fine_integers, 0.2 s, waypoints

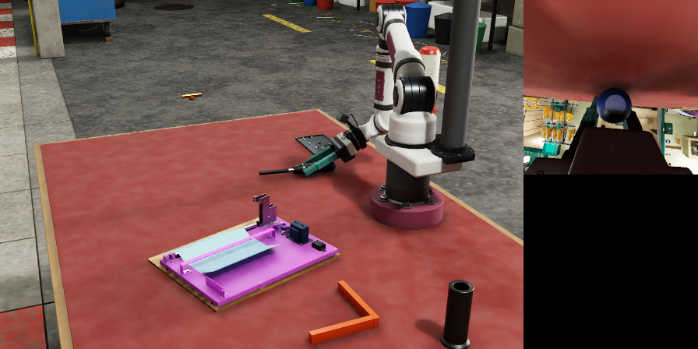R 121 -309 777, 88 -11 -46, 12 99 0, 29. Camera 795 1218 1456, -31 -87 -38, -94 34 -2
12142,-30927,77735,1224,20510,-808,2940

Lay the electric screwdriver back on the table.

12106,-30909,77749,1129,20555,-829,0
